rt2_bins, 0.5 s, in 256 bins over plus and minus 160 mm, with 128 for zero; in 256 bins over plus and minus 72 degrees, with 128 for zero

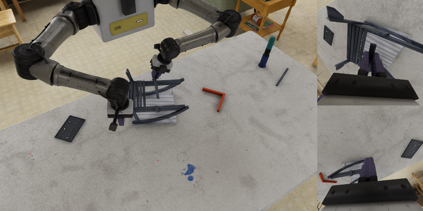R 541 -262 259, -3 -6 -100, -45 -89 7, 0. L 330 12 212, -21 -35 -91, 34 85 -40, 11. Base. Camera 1137 -409 1064, -56 30 -77, 49 87 -2

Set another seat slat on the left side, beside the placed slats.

0 128 128 128 128 128 128 254 119 113 107 128 123 123 254 128 128 128
